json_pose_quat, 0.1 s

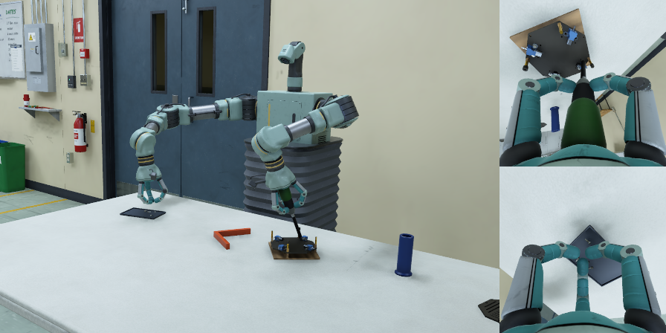R 572 -279 57, -8 14 -99, 49 -86 -16, 10, tips 0 -13 133, 11 6 133, -11 7 133. L 525 293 129, -34 18 -92, -59 -81 6, 23, tips 0 20 131, 14 -11 131, -20 -8 132. Base. Camera 1810 1041 538, -80 -57 -18, -58 81 3
{"right": {"position": [0.572, -0.279, 0.057], "rotation": [0.076, -0.963, -0.257, 0.021], "gripper": 0.010, "thumb": [0.000, -0.013, 0.133], "index": [0.011, 0.006, 0.133], "middle": [-0.011, 0.007, 0.133]}, "left": {"position": [0.525, 0.293, 0.129], "rotation": [0.032, -0.931, 0.308, 0.194], "gripper": 0.023, "thumb": [0.000, 0.020, 0.131], "index": [0.014, -0.011, 0.131], "middle": [-0.020, -0.008, 0.132]}, "base": [0.000, 0.000, 0.000]}

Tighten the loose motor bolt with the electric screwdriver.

{"right": {"position": [0.572, -0.279, 0.058], "thumb": [0.000, -0.014, 0.133]}, "left": {"position": [0.532, 0.290, 0.139], "rotation": [0.038, -0.925, 0.302, 0.226], "gripper": 0.009, "thumb": [0.000, 0.005, 0.121], "index": [-0.005, 0.001, 0.114], "middle": [0.003, 0.005, 0.114]}}
